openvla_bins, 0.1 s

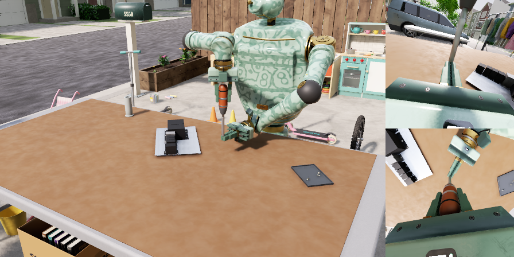R 119 -116 1392, 3 93 36, 100 1 -9, 35. L 130 37 1458, -74 27 -62, -67 -26 69, 1. Base. Camera 662, -3 -93 -37

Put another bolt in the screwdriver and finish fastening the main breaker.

128 128 128 127 109 120 0 128 128 128 128 128 128 0 128 128 128
